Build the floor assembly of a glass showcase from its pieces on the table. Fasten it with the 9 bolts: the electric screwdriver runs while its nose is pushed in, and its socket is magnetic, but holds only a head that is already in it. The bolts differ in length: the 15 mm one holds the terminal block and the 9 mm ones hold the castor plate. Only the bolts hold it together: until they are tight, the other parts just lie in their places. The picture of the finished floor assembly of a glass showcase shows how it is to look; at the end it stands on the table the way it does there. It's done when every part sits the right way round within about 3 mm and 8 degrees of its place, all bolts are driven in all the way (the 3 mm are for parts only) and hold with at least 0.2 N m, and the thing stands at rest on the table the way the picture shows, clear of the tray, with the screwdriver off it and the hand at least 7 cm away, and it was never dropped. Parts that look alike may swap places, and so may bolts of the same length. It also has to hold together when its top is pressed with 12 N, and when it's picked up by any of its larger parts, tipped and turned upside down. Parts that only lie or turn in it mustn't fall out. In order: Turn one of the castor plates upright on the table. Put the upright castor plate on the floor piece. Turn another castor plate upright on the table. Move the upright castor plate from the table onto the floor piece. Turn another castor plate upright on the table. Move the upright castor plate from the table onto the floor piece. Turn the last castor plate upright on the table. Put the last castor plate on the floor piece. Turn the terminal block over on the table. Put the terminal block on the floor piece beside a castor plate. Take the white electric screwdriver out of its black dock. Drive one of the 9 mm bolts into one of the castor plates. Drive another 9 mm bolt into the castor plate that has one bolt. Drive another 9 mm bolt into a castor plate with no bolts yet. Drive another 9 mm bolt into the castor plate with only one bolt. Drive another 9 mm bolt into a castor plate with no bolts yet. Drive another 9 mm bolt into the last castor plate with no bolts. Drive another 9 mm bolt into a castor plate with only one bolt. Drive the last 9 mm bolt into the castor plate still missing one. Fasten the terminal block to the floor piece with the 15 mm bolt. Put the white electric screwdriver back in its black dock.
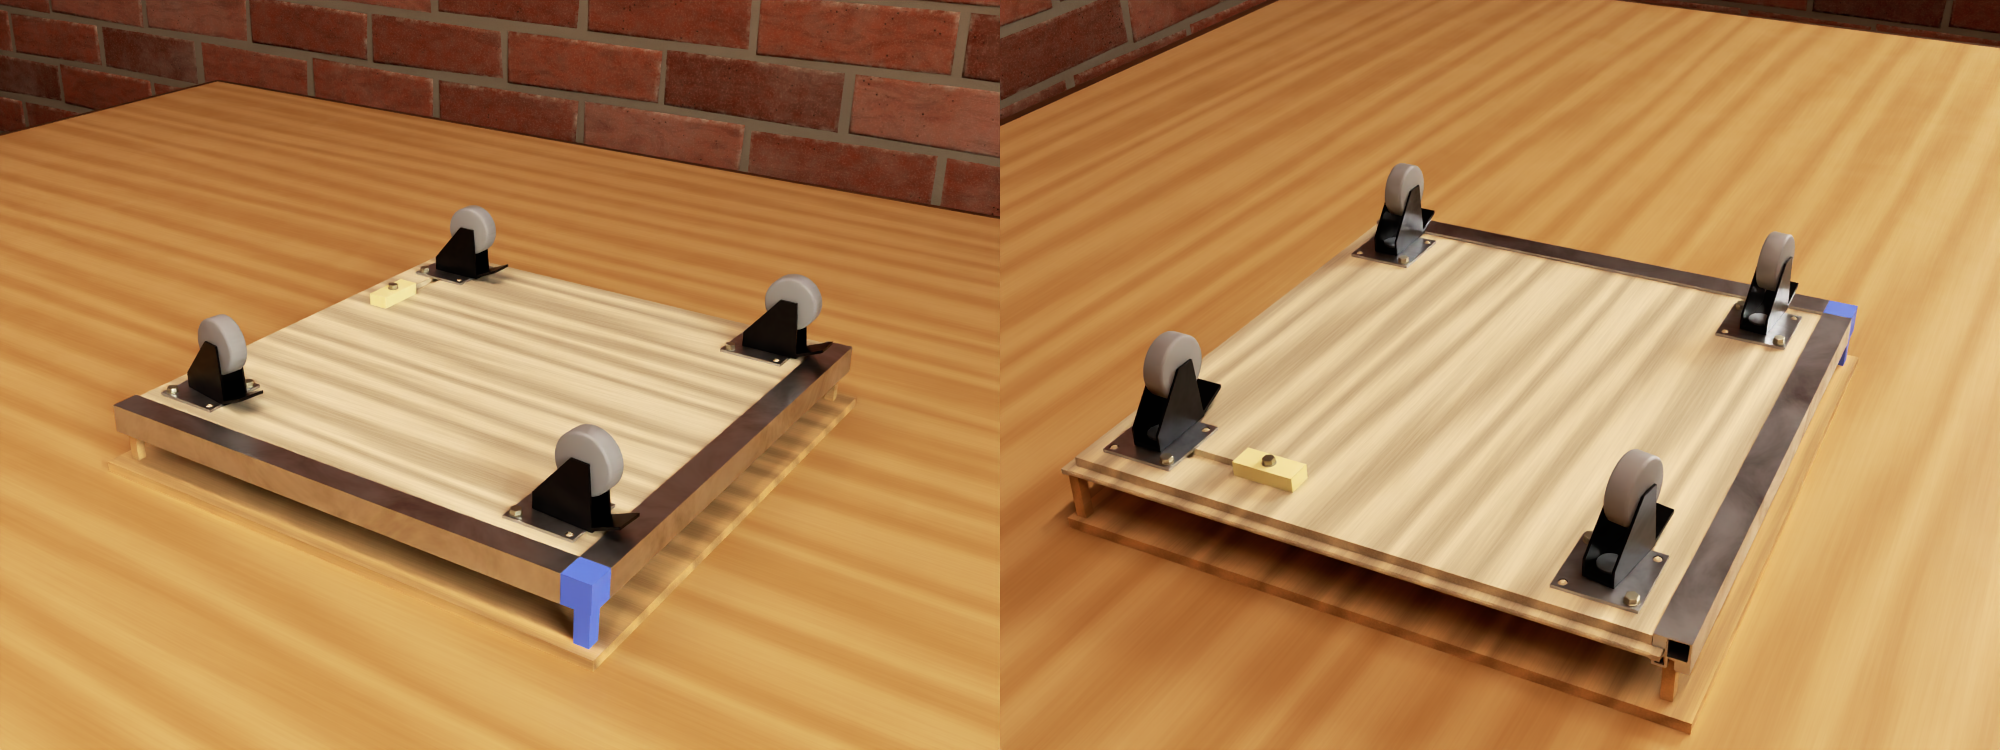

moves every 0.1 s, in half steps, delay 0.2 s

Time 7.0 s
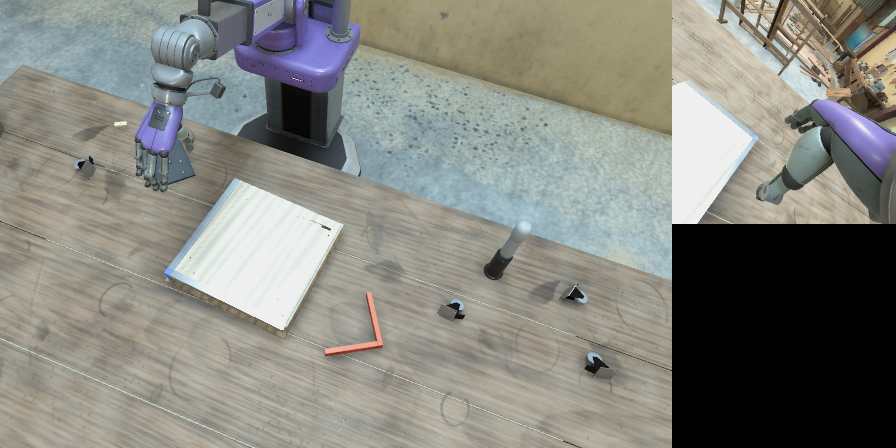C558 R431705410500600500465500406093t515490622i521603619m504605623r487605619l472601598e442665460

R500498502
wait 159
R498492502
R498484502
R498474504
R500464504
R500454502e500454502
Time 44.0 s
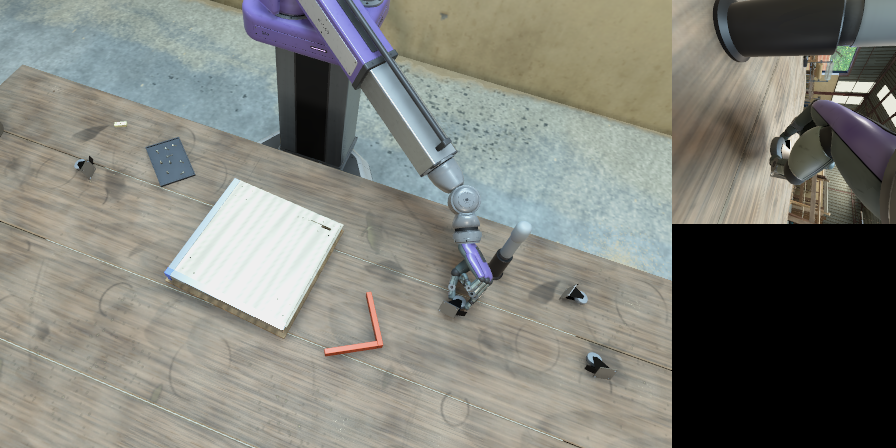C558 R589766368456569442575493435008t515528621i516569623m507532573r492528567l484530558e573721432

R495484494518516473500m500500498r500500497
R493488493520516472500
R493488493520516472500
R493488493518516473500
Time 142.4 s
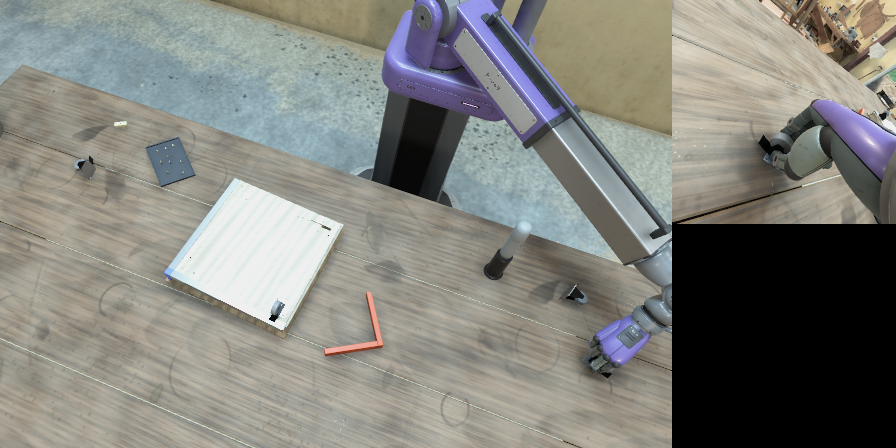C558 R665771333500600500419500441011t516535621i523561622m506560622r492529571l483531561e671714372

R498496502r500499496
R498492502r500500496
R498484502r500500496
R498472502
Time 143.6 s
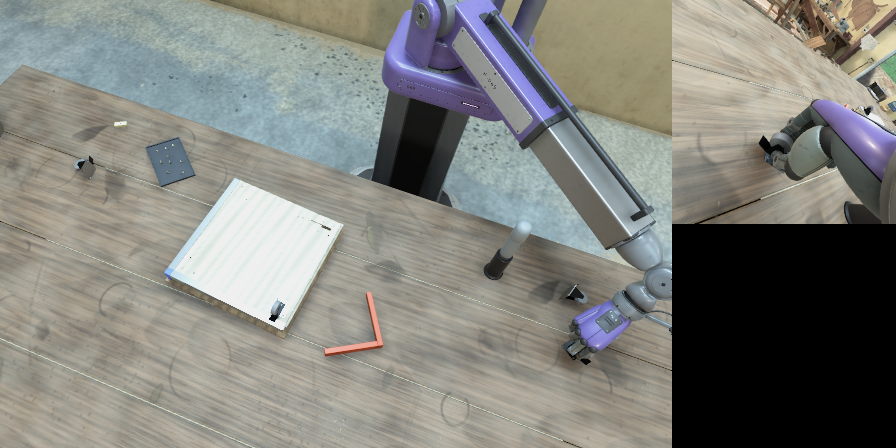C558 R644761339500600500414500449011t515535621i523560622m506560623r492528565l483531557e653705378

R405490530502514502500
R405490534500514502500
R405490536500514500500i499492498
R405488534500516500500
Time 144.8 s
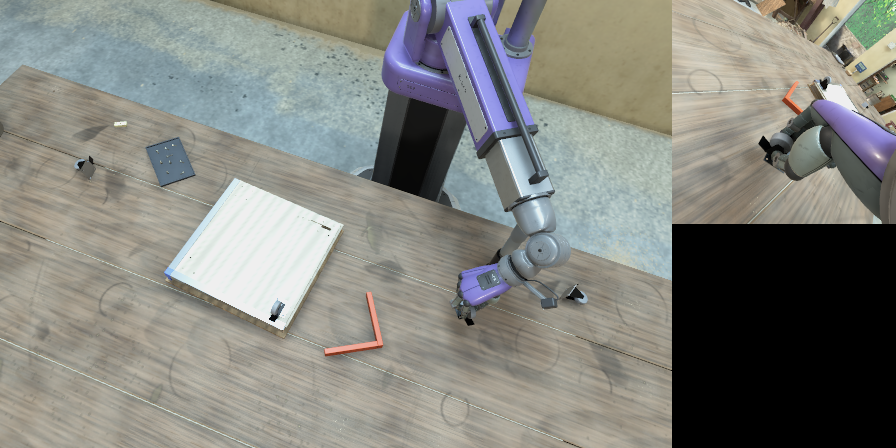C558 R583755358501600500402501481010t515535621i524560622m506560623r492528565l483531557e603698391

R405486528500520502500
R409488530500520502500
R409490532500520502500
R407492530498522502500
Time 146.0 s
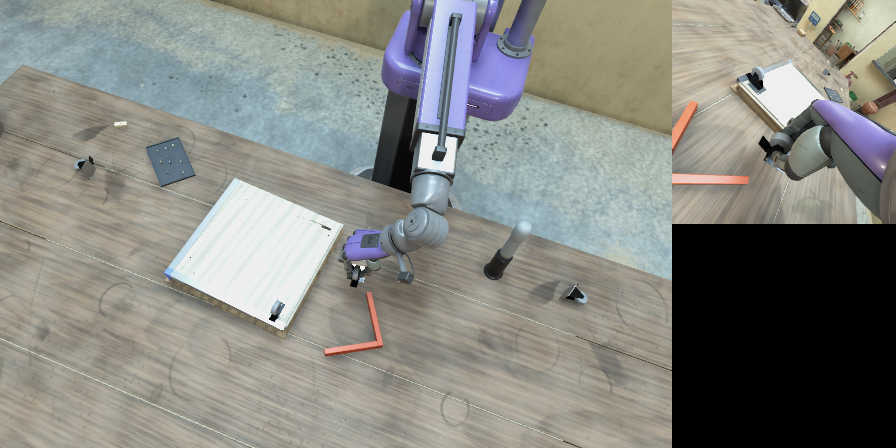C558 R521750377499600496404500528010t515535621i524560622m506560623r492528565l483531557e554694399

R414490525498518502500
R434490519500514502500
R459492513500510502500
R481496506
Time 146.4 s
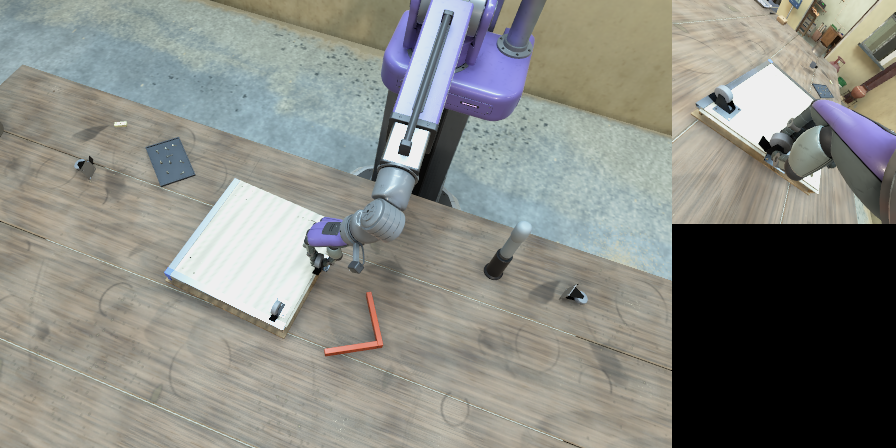C558 R503748382498600495409500541010t515535621i524560622m506560623r492528565l483531557e539693400

hold
R500498500i498492498
hold
hold
Rt502515494 B495500500
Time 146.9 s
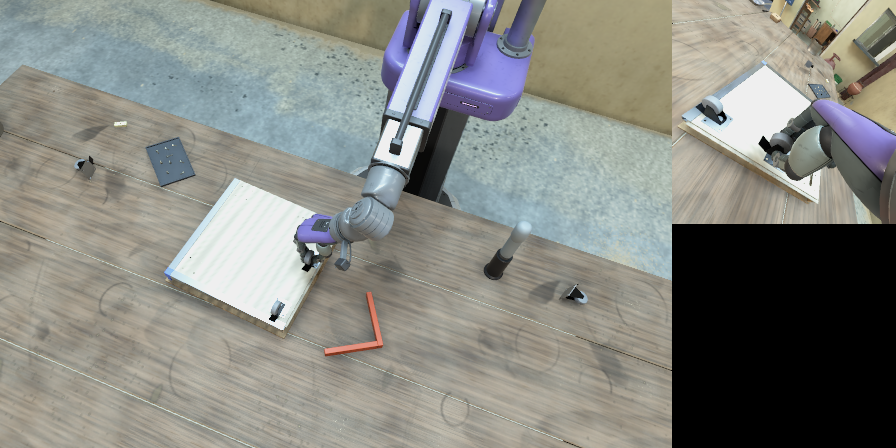C558 R501747383497600495410500543010t515535621i523560622m506560622r492528565l483531557e537693400

Rm500492497 B482499500
B467498500
B456497499
B450497499
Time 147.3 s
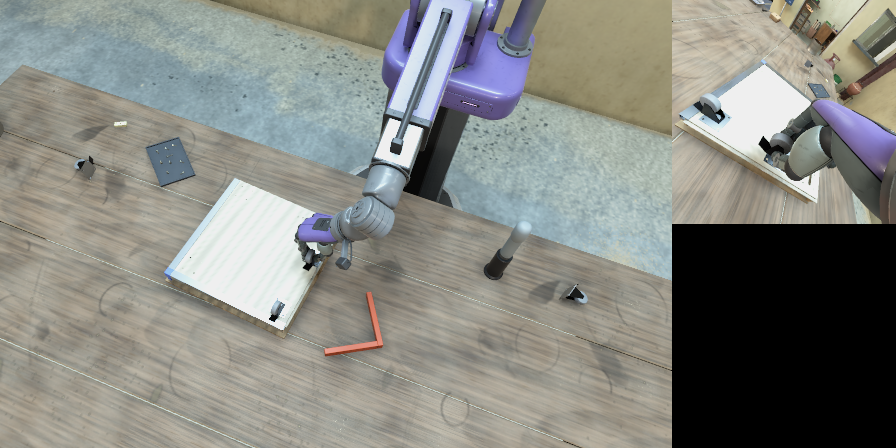C558 R502748387497600496410500543010t515534621i523560622m506560623r492528565l483531557e540692407

B453497499
B463498500
B478499500
hold
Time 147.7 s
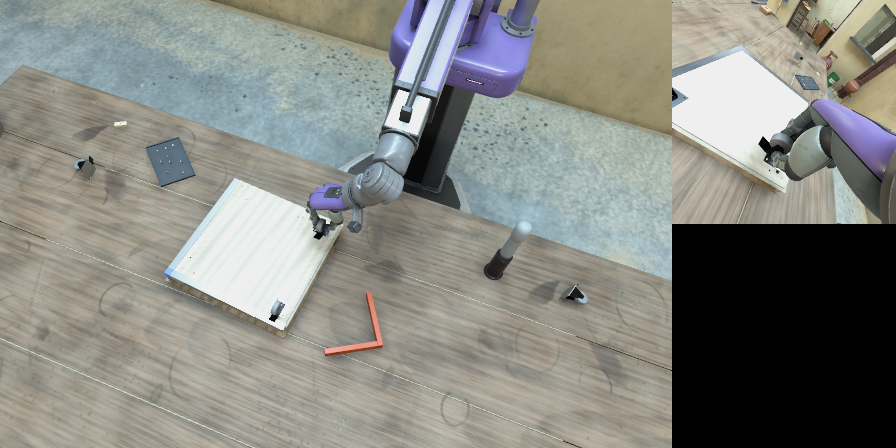C558 R508747408497600495410500543010t515534621i523560622m506560623r492528565l483531557e545693426

hold
hold
hold
hold
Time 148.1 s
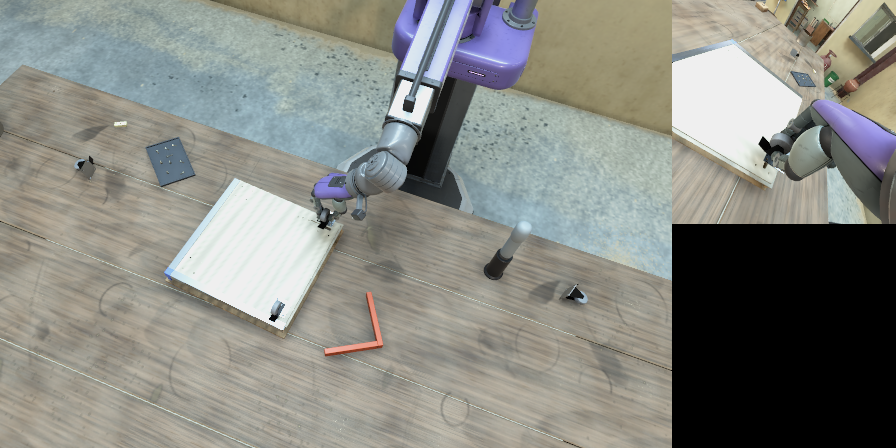C558 R509748411497600495410500543010t515534621i523560622m506560623r492528565l483531557e546693428

hold
hold
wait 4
R500504502
R502516502504500498500
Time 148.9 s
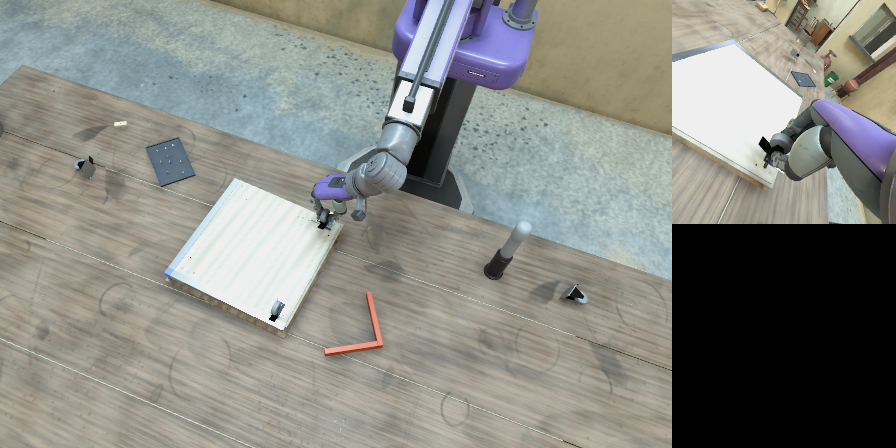C558 R509747411497600495410500543010t515534621i523560622m506560623r492528565l483531557e546693428

R502528504506500499500
R500532504506500499500
R500528502504500496500
R500514502502500498500
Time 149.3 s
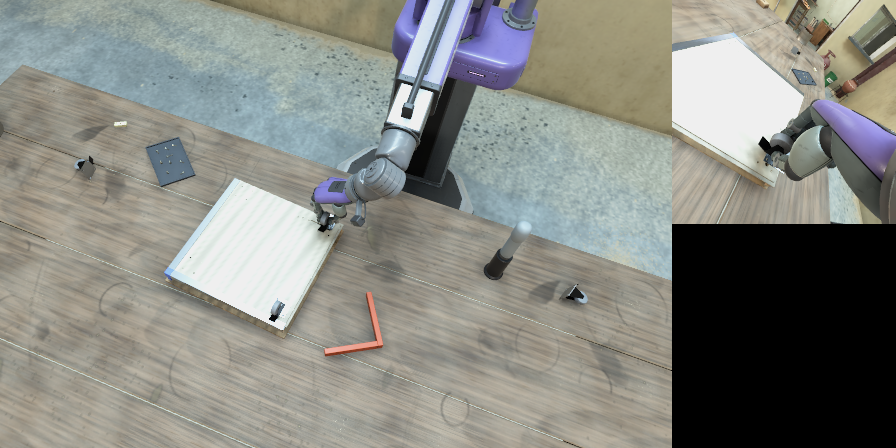C558 R509753411498600499410499543010t515534621i523560622m506560623r492528565l483531557e545697426

R500502502
hold
hold
hold
hold
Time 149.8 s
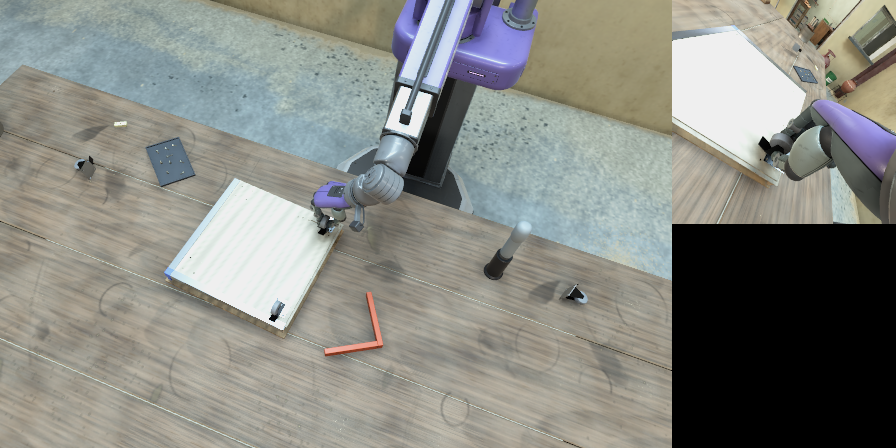C558 R509755411499600500410499543010t515534621i523560622m506560623r492528565l483531557e545699426

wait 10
Rm499491496
hold
hold
Ri500493498m500492496
hold
hold
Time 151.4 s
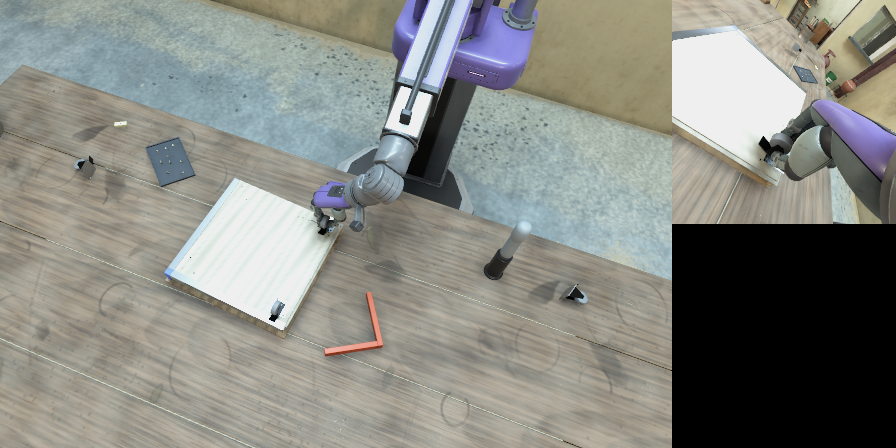C558 R509755411499600500410499543010t515534621i523560622m506559622r492528565l483531557e545699426

hold
hold
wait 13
R498506502
R496514502500500502500
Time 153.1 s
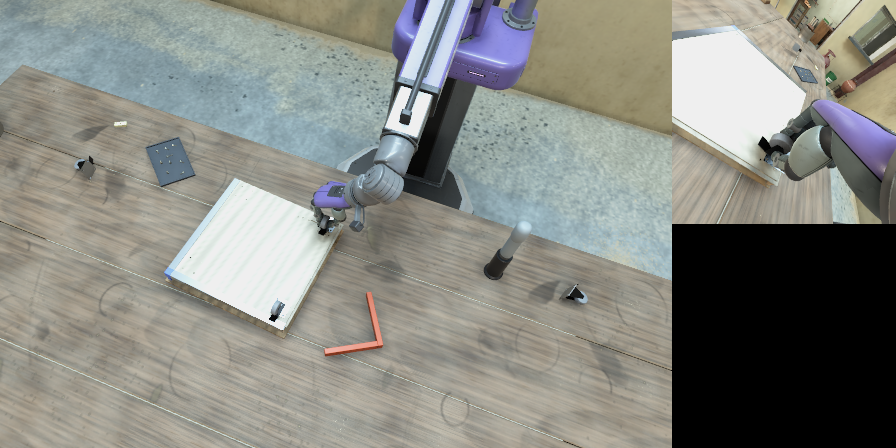C558 R509755411499600500410499543010t515534621i524559622m506559622r492528565l483531557e545699426

R494518501500500504500i498493498
R496516502
R498512502t502515495
R498508502i499492498
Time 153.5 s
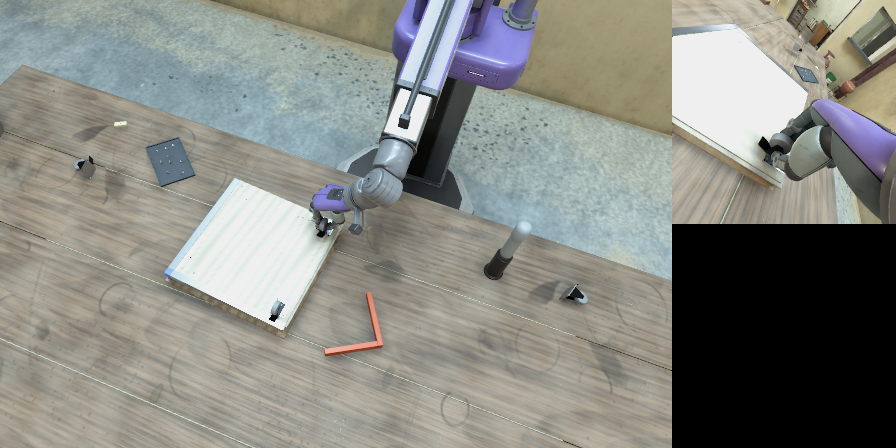C558 R508759411497600500410498543011t515534621i523560622m506559622r492528565l483531557e545702426

R498504504
R500502504
R500502502500498500500t502516494
R500500502500496502500i499493498m500493497
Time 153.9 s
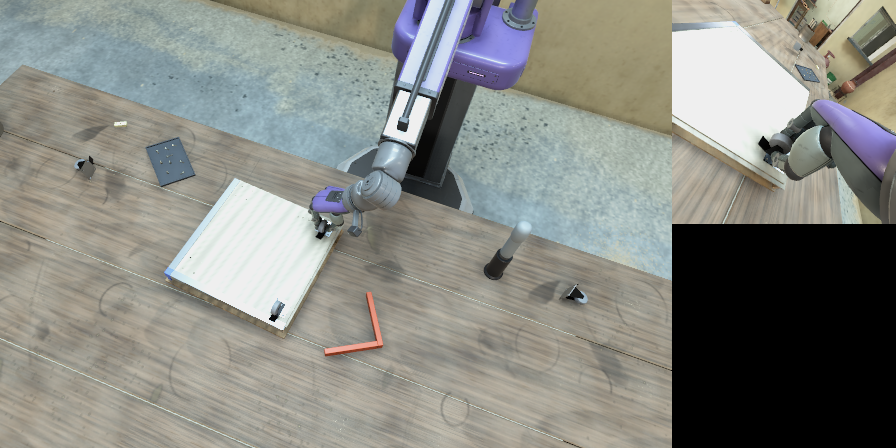C558 R508760412497600500410497543011t515534622i523559622m506559622r492528565l483531557e545703426

R500500502498498500500
R500502500498502500500
R500500500500506500500
R502500500
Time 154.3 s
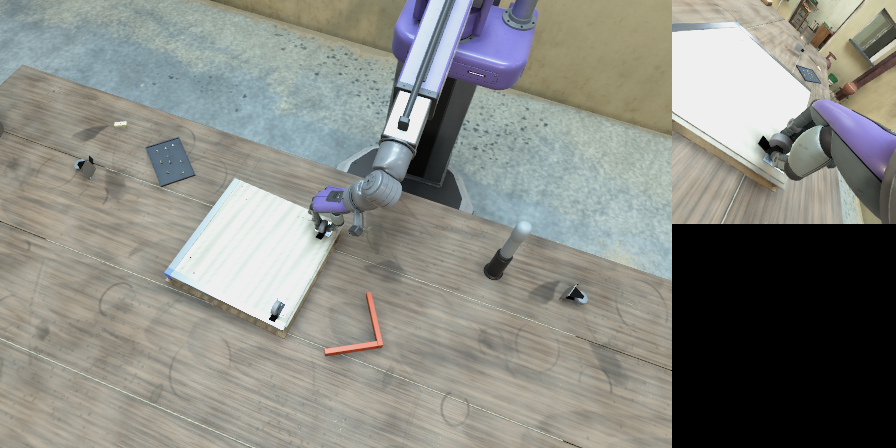C558 R508760412497600499409497542011t516534622i523559622m507559622r492528565l483531557e545704426

hold
R502500502500498500500
R500498502
hold
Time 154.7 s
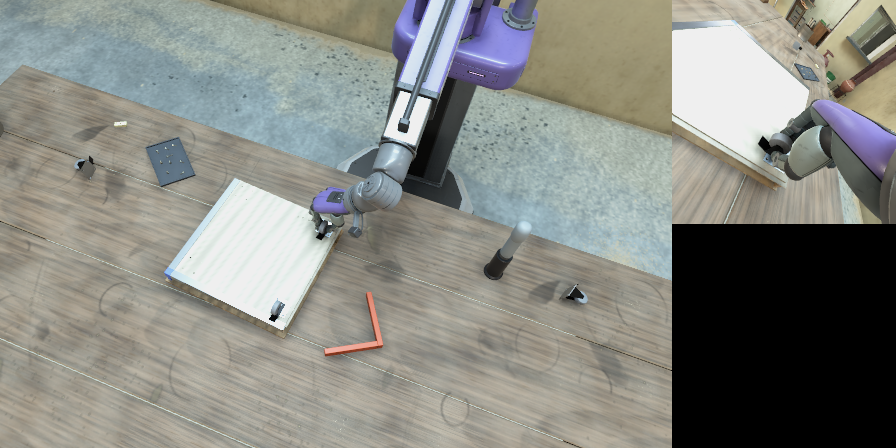C558 R508761412497600500410497544011t516534622i523560622m507560622r492528565l483531557e545704426

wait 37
Rt501511496i499495499m499495498
Rt500503499i500498500m500499500r500500499
Rt500499500i500501500m500501500r500500499
Rr499500500
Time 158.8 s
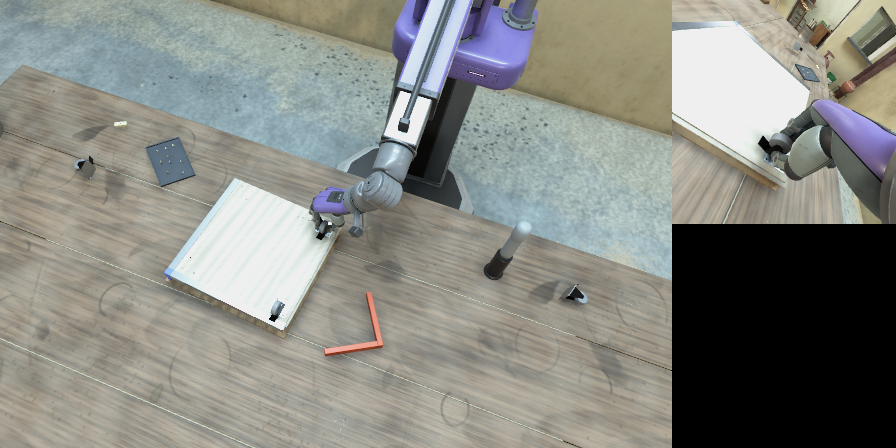C558 R508761412497600500410497543011t516534622i523560622m506560622r492528565l483531557e545704426

Ri500501500m500501499r499500500
Rt500499500i500501500r500500499
Rt500497500i500504500m500503500r500500499
Rt500493500i500509501m500507501r500500503l500500502
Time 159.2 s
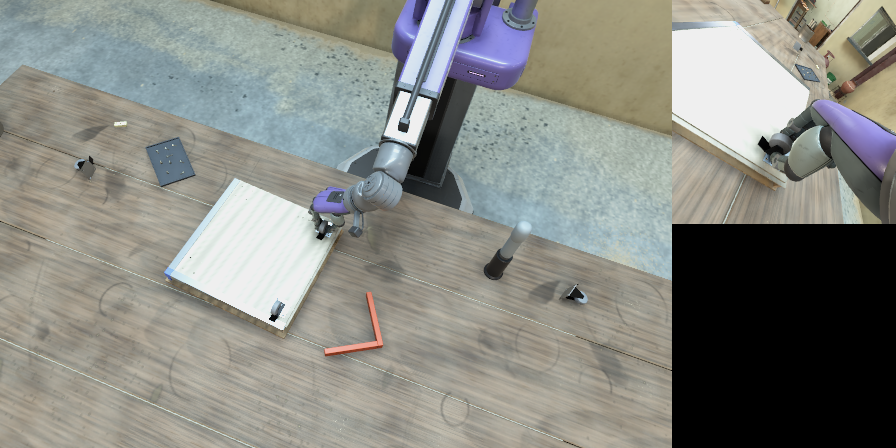C558 R508761412497600500410497543014t515532622i523562623m507562622r491528565l483531557e545704426

Rt500491500i500510500m500510501r500501507l500500508
Rt500490500i500510500m500511500r500501506l500500506
Rr500502508l500501509
Ri500504500r500502506l499501506
